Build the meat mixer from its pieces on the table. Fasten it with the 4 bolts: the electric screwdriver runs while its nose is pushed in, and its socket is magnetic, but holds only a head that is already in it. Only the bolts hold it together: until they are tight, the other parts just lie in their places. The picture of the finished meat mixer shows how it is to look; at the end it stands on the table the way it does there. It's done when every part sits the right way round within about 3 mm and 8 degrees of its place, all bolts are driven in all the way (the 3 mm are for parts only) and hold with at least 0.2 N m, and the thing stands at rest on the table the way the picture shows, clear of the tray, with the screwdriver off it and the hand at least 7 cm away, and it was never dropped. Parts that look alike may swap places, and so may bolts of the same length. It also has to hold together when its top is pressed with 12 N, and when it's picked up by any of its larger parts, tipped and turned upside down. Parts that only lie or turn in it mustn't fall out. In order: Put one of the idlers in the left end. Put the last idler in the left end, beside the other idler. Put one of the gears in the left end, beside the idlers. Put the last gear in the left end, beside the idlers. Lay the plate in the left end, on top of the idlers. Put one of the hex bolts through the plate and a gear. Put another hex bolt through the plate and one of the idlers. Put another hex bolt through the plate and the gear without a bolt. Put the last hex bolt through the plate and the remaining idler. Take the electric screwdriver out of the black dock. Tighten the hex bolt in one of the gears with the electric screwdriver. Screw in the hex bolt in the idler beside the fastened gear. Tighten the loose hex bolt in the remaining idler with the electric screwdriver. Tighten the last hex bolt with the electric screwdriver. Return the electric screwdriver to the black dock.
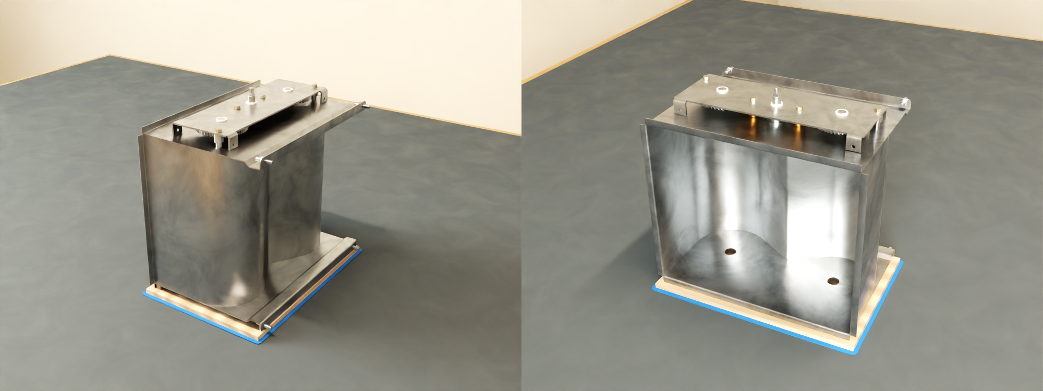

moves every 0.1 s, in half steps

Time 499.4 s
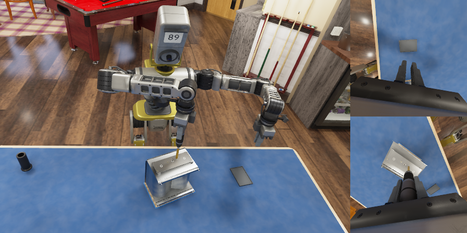C539 R520670422500600500526500597030e449624438 L611692442500600500500500400013e626657509

R500506500
R500504500e499496502
R500506500
R500508500
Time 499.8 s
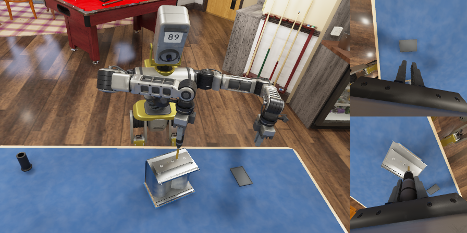C539 R520671423501600500526500597030e449623438 L611692442500600500500500400013e626657509

R500510500502500501500
R500510500
R499512502
R497512501
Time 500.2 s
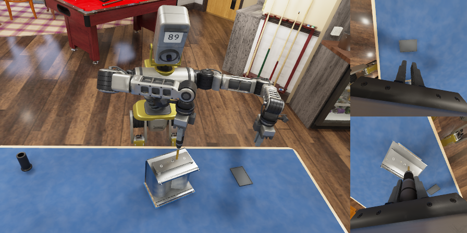C539 R520672422501600500526500597030e449624438 L611692442500600500500500400013e626657509

R497512501
R500512500
R500514500
R500514500
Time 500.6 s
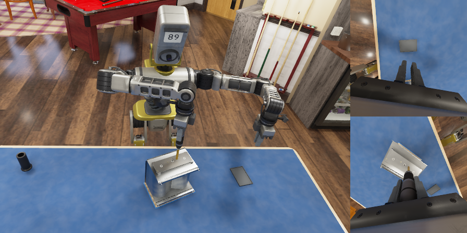C539 R520672422501600500526500597030e449624438 L611692442500600500500500400013e626657509

R499516502
R499518502
R500520500
hold
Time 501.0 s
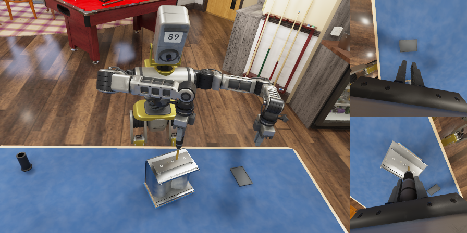C539 R520672423501600499526500597030e449624438 L611692442500600500500500400013e626657509

R500520500
hold
hold
hold
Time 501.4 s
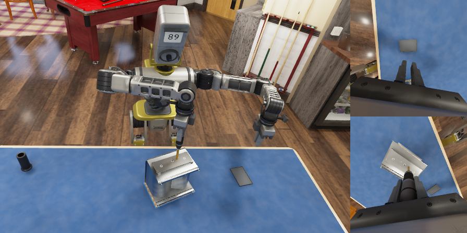C539 R520672423501600499526500597030e449624438 L611692442500600500500500400013e626657509

hold
hold
hold
hold
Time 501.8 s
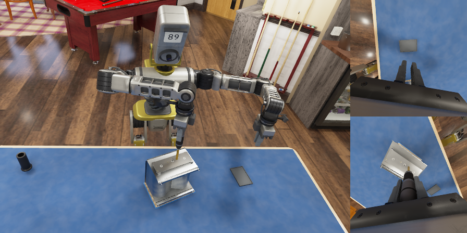C539 R520673423501600500526500597030e449624438 L611692442500600500500500400013e626657509

hold
hold
hold
hold
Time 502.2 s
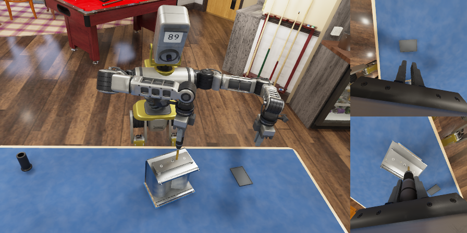C539 R520673423501600500526500597030e449624438 L611692442500600500500500400013e626657509

hold
hold
hold
hold
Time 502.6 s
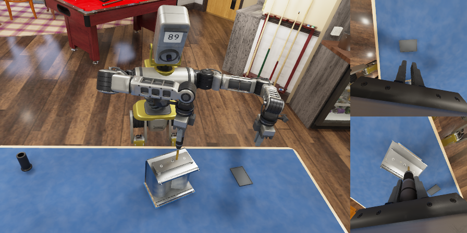C539 R520673423501600500526500597030e449624437 L611692442500600500500500400013e626657509

hold
hold
hold
hold
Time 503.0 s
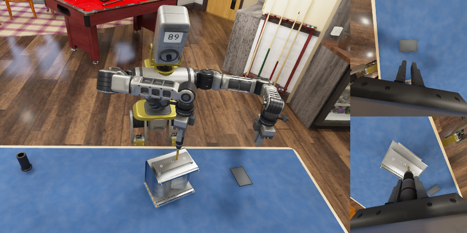C539 R520673423501600500525500597030e449624437 L611692442500600500500500400013e626657509

hold
hold
hold
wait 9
R498512499
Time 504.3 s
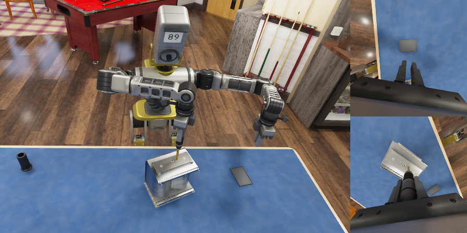C539 R520673422501600500526500597030e449624437 L611692442500600500500500400013e626657509

R498506499
R499500502
R501490503
R507480504
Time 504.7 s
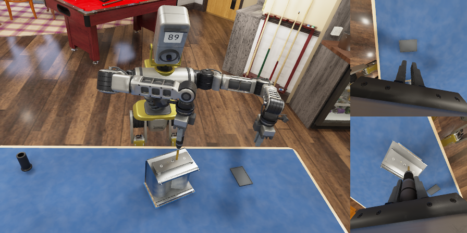C539 R520672422500600500526500597030e449624438 L611692442500600500500500400013e626657509

R519472506
R536468509
R546478507
R551490507
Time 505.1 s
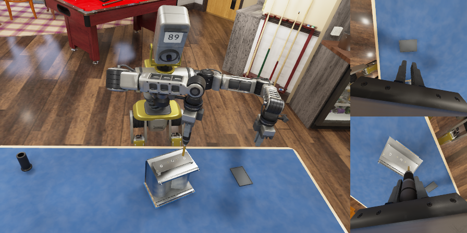C539 R528666424500600501526499597030e457622440 L611692442500600500500500400013e626657509

R545500506
R531504506
R517504502
hold
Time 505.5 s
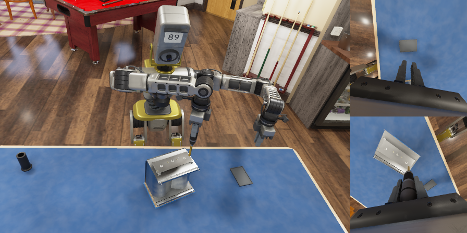C539 R534667425500600501526499597030e464623441 L611692442500600500500500400013e626657509

hold
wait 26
R503500499
R506504497
R509508496
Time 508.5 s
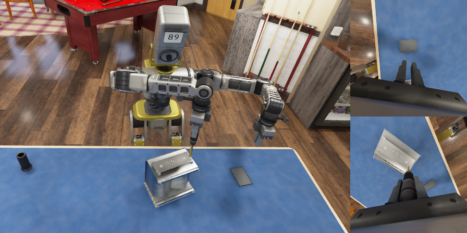C539 R535668424500600501526499597030e465624441 L611692442500600500500500400013e626657509

R512510495
R509508496
R505506498
R503506499
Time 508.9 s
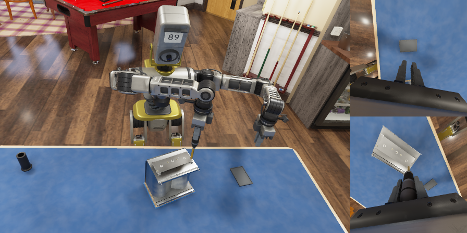C539 R536670424500600501526499597030e467625441 L611692442500600500500500400013e626657509

R500504500
R501504498
hold
R502504496
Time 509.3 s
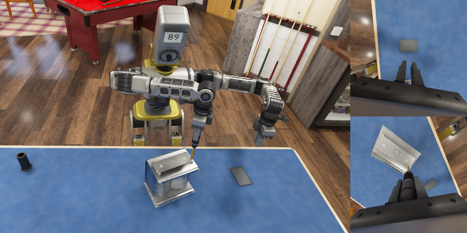C539 R536671423500600501526499597030e467625441 L611692442500600500500500400013e626657509

R502506496
R502508496
R501510498
R501512498
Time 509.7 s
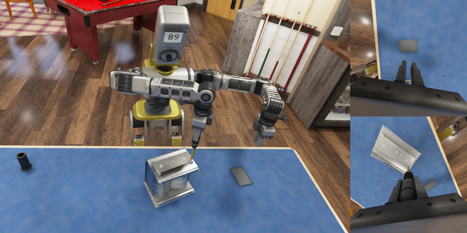C539 R536671423500600501526499597030e467626441 L611692442500600500500500400013e626657509

R501512498
R502512496
R502514496
R502514496
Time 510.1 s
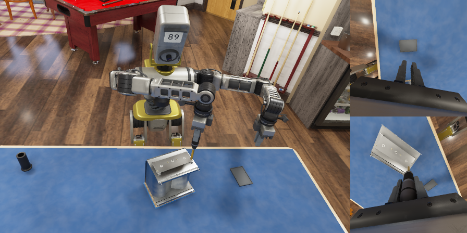C539 R536672423500600502526498597030e467626440 L611692442500600500500500400013e626657509

R502516496
R502514496
R502516496
R500518496
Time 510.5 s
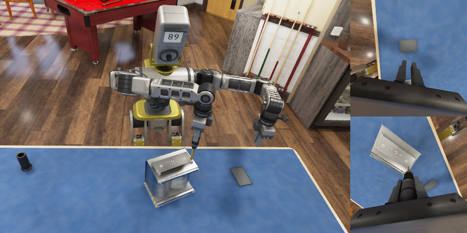C539 R536672424500600501526499597030e467626440 L611692442500600500500500400013e626657509

R500520496
hold
hold
hold
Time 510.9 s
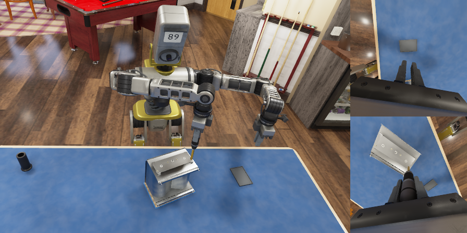C539 R536672423500600502526498597030e467626440 L611692442500600500500500400013e626657509

hold
hold
R503518495
hold
